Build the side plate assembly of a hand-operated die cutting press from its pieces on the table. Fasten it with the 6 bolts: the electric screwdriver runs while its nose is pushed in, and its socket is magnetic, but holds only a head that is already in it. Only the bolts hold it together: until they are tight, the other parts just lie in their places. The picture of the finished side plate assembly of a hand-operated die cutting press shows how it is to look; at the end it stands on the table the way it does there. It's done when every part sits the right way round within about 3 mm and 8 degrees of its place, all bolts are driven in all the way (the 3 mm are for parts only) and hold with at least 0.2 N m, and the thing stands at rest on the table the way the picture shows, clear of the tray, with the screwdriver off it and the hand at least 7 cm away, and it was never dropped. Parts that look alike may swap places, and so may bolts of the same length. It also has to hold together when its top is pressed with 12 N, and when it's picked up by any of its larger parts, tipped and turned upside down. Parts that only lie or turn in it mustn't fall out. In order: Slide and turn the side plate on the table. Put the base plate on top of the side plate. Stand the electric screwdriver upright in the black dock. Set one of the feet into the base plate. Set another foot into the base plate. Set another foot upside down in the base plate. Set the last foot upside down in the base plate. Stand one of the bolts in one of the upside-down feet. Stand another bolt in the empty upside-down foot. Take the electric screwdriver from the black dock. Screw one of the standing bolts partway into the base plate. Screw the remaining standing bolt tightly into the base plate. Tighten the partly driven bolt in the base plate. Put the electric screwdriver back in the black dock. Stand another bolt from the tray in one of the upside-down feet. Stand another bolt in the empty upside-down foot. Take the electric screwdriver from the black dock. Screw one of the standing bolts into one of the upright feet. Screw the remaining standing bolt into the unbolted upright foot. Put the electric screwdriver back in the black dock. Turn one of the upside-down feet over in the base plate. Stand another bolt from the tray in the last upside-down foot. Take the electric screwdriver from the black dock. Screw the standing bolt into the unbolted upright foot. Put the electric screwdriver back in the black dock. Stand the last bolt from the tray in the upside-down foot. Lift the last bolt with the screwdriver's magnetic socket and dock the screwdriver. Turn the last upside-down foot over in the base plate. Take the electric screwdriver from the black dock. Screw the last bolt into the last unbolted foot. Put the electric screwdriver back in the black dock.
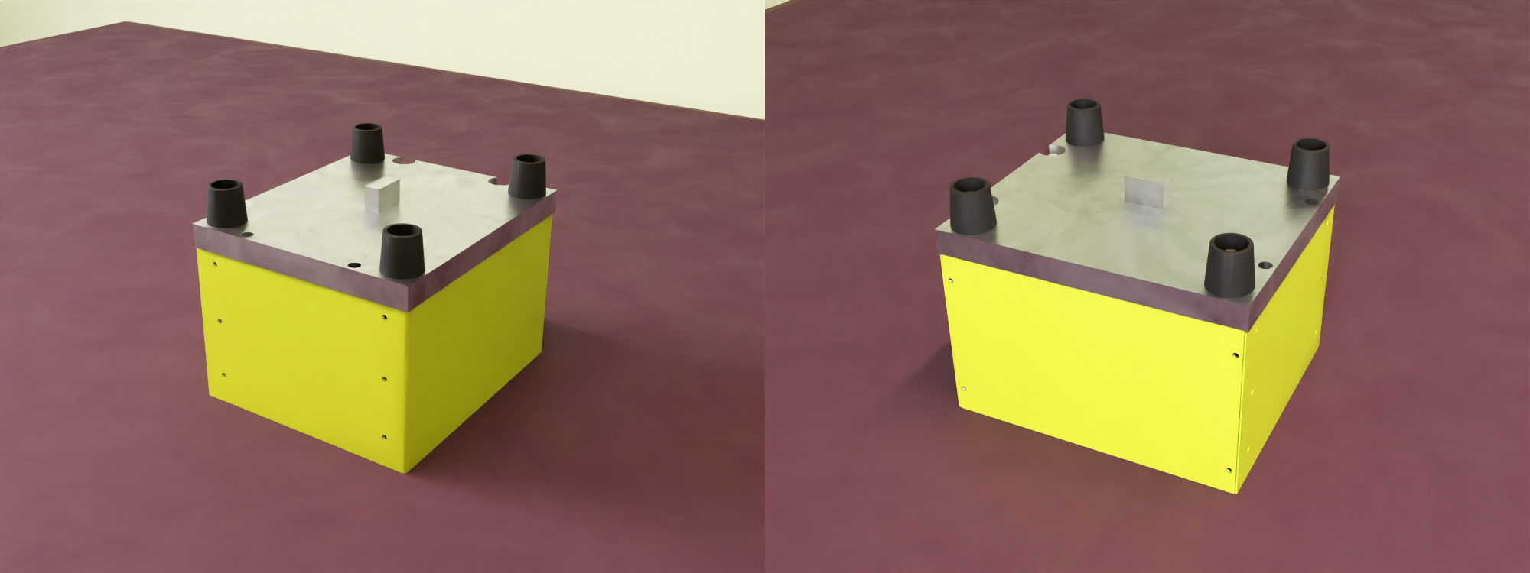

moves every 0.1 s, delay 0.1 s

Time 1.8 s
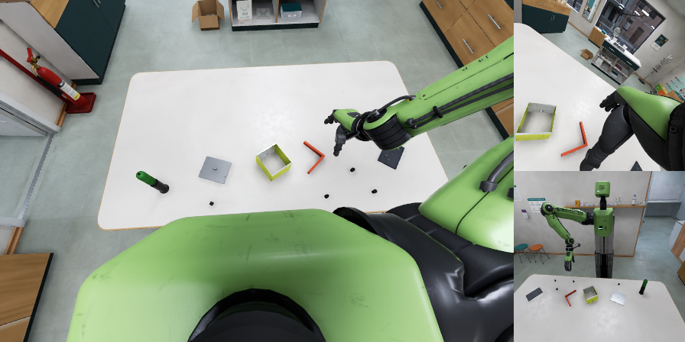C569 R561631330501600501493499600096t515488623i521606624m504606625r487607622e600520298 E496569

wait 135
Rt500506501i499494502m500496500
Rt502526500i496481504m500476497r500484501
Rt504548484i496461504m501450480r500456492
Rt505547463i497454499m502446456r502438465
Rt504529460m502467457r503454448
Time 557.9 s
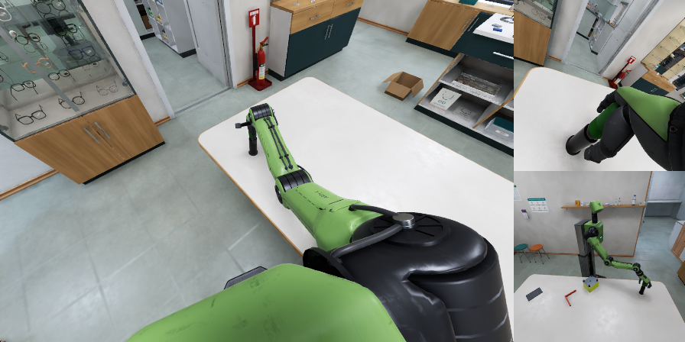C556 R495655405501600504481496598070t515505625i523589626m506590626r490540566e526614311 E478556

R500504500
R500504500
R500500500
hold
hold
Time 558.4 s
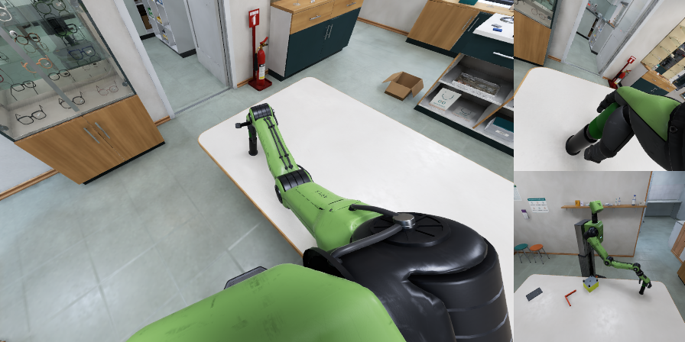C556 R496655405501600504481496598070t515505625i523589626m506590626r490540566e526614311 E478556

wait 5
R500500500
hold
hold
hold
hold
Rt500502500i500499500m500498500
Rt500505500i500496500m500495500
hold
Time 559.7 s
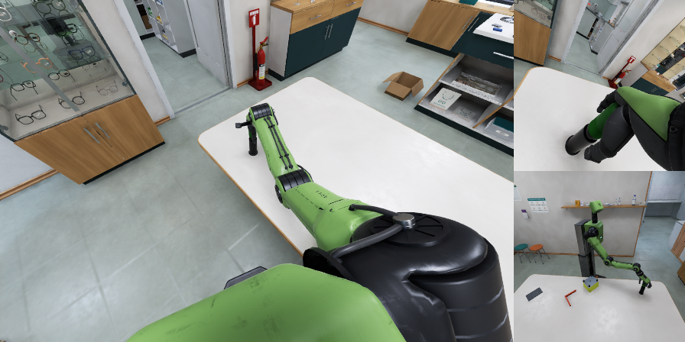C556 R496655405501600504481496598068t515505625i523589626m506589626r490540566e526614311 E478556

Rt500504500i500496500m500495500
Rt500504500i500496500m500495500
Rt500504500i500496500m500495500
Rt500504500i501496500m500495500
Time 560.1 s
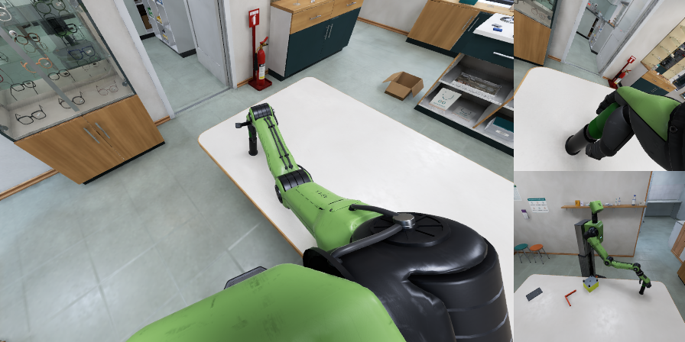C556 R496655405501600504481496598057t515511625i523583626m506582626r490540566e526614311 E478556

Rt500504500i501495500m500495500
Rt500504500i500495500m500495500
Rt500504500i500495500m500495500
Rt500504500i500494500m500495500
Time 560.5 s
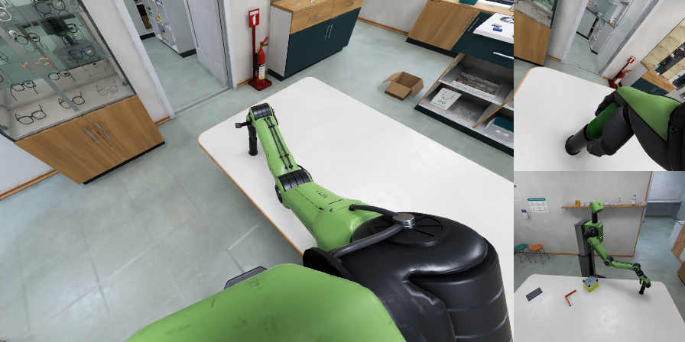C556 R496655405501600504481496598046t515516625i524578626m506576626r490540566e526614311 E478556

Rt500504500i500494500m500494500
Rt500504500i500494500m500494500
Rt500504500i500494500m500494500
Rt500505500i500494500m500500499
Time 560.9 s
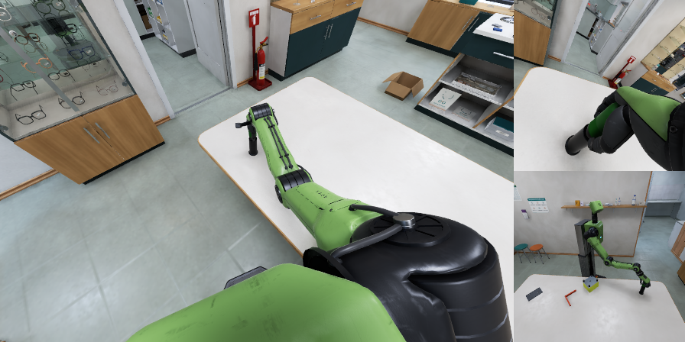C556 R496655405501600504481496598035t515520625i524570626m506570626r490540566e526614311 E478556

Rt500505500i500497500
Rt500509498i499495499m500493498
Rt501520494i498489496m500486496r500500497
Rt503531489i498483494m500482493
Rt503531489i498483494r500500497
Rt503531489i498483495m499483494r500500497
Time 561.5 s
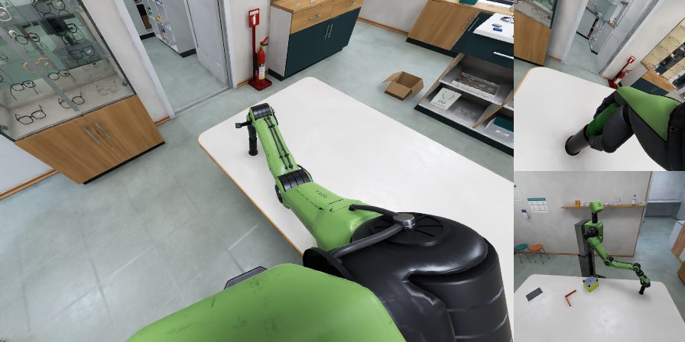C556 R496655405501600504481496598029t515524624i524567625m506568625r490540564e526614311 E478556

hold
Rr500500497
Rm500483493r500500497
R500499499
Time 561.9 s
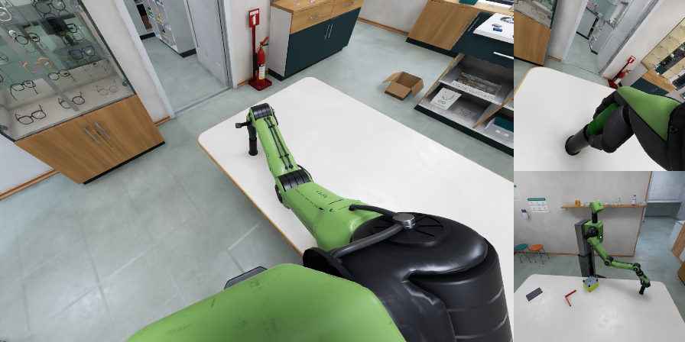C556 R496655405501600504481496598028t516524624i525567625m505568625r490541560e526614311 E478556

R500497500r500501498
R500493500r500501498
R500486500
R500478500500500500500r500501499
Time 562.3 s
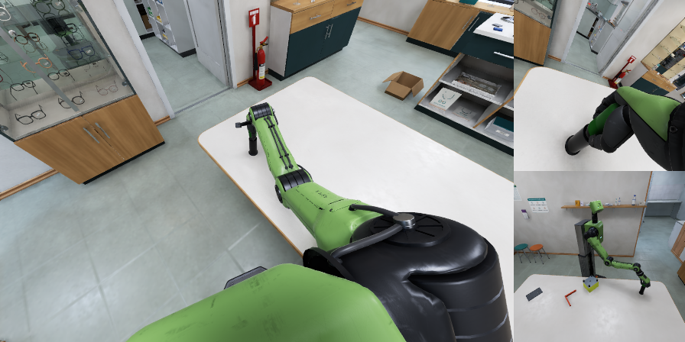C556 R496655405501600504481496598028t516524624i525567625m506568625r490541557e526614310 E478556

R499471500499501500500t503531489
R499466501498502500500r500501499
R500462502498502500500
R501463501498502500500
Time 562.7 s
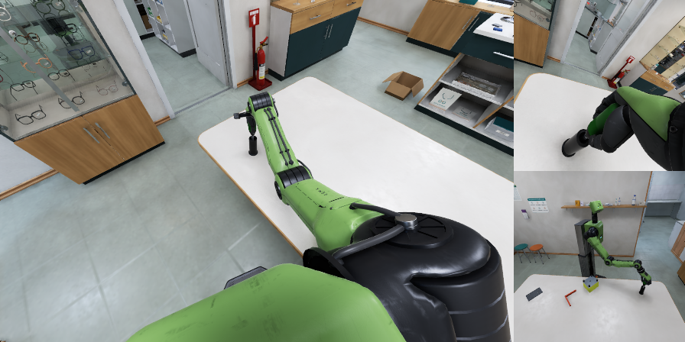C556 R496644405501600502482498598028t516524624i525567625m506568625r490542556e525612313 E478556

R501466500
R501472500
R501480499
R500487499
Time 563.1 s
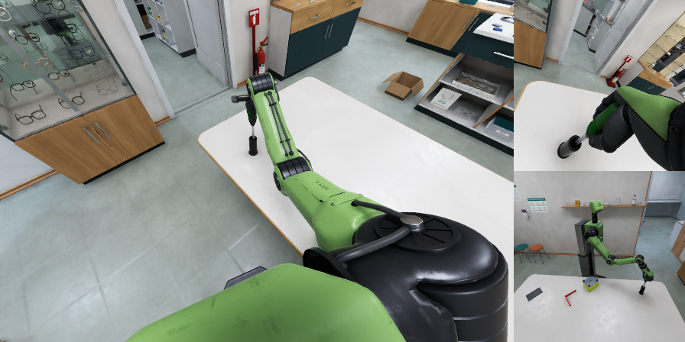C556 R496630405501600501484499599028t516524624i525567625m506568625r490543556e525607317 E478556

hold
hold
hold
hold
hold
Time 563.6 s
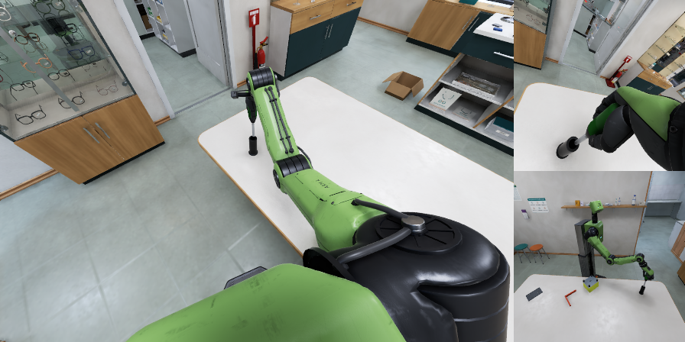C556 R496627405501600501484500599028t516524624i525567625m506568625r490543556e524606318 E478556

hold
Rm500483494
hold
Ri496483494
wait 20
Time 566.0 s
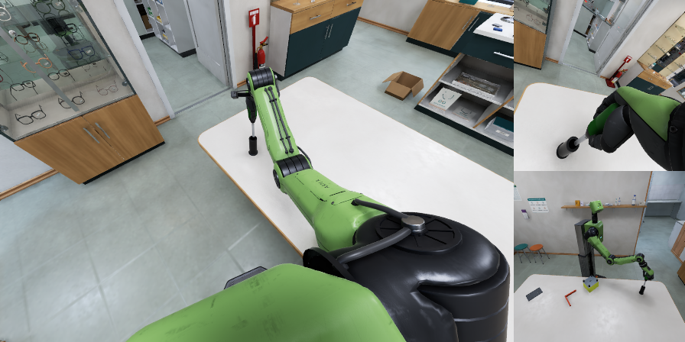C556 R496627405501600501484500599028t516524624i524567625m506568626r490543556e524606318 E478556

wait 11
R499496499
R494489498500499500500
R488480497500498501500
R482470495499497501500
R480466494499496501500
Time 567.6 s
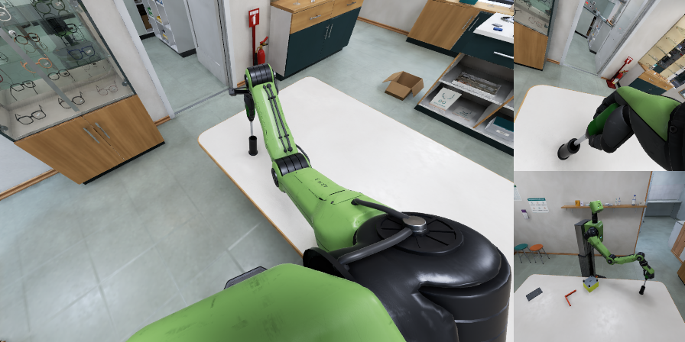C556 R494624405501600501483500598028t516524624i524567625m506568626r490543556e523605318 E478556

R483470495500496501500m499483493
R488480496500497500500
R494489497
hold
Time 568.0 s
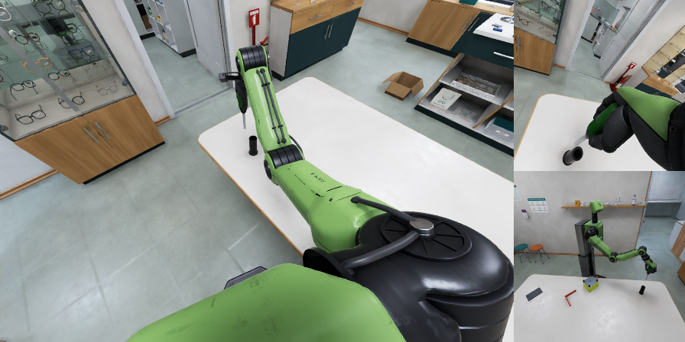C556 R487612403499600500477500597028t516524624i524567625m505567626r490543556e518600321 E478556

R500498500500500500500
hold
hold
R500499499 B497500498
R503499499500501500500 B490500493
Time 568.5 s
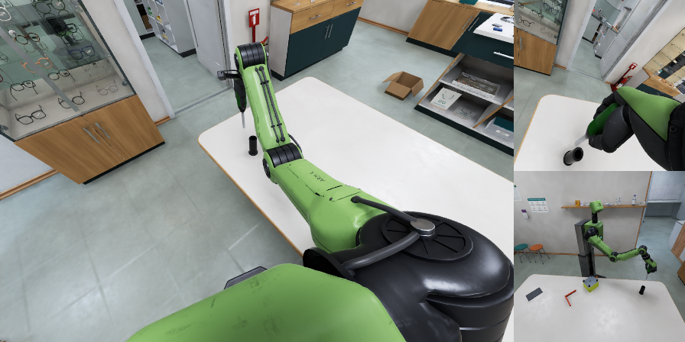C556 R486611403499600500477500597028t516524624i524567625m505567626r490543556e517599321 E478556

R509498499500502500500 B481500487
R515496498501503499500 B472500481
R517496498501503499500t502532488 B463501475
R516497499501503499500 B455501470
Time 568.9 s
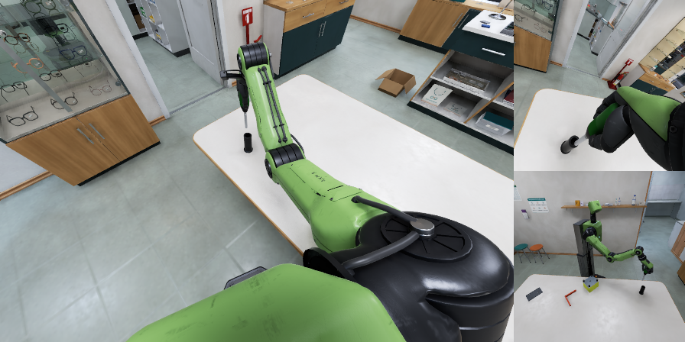C557 R490612403500600500479500598028t516524624i524567625m505567626r490543556e520600320 E478556

R516498499500503499500 B448502466
R513498498500503499500 B442502462
R513498498501503499500 B437502459
R510497499 B433503457
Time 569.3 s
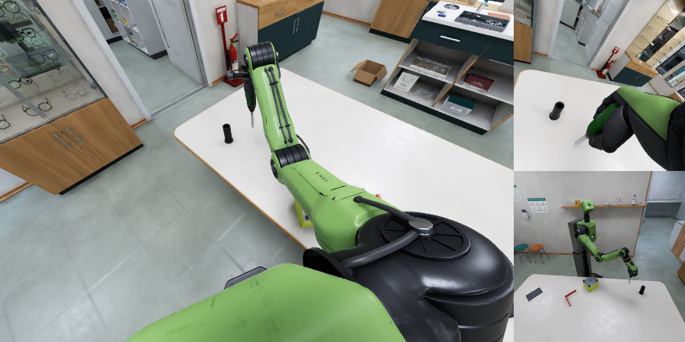C557 R496612403502600500484501599028t515524624i524567625m505567626r490543556e523601321 E478556

R509497499500502499500 B431503453
R508497499 B429503454
R503498499500501500500 B429503454
B430503454
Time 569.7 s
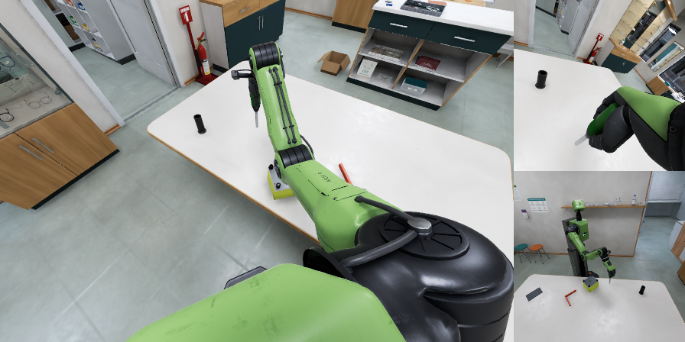C556 R500611404502600500486500599028t515524624i524567625m505567626r490543556e525601321 E478556

B433503456
R497498500 B436503459
R495499500500499500500 B441502462
R492499500500498500500 B447502466
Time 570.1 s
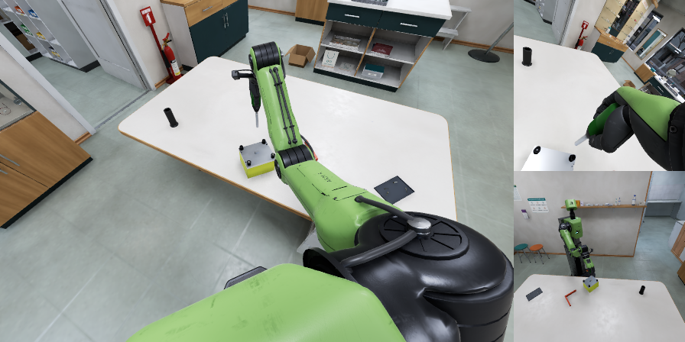C556 R499611404502600500487500599028t515524624i524567625m505567626r490543556e525601322 E478556

R489499500500498500500 B454502469
R488499500500498501500 B461501474
R486500500500497501500 B469501482
R484500500500497501500 B478501487
